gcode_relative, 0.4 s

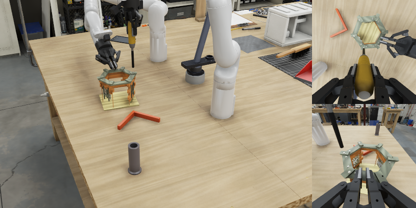R 422 -49 148, -3 91 -41, 100 3 0, 8. L 355 37 335, 0 0 -100, 29 -96 0, 30. Camera 864 1395 827, -36 -78 -51, -91 42 0

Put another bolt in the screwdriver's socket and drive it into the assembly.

T1 G91 G1 X1.0 Y-28.5 Z15.2 A0.0 B0.0 C0.0 S9.0
T2 G91 G1 X12.8 Y-22.6 Z27.0 A-0.4 B0.5 C0.5 S0.0
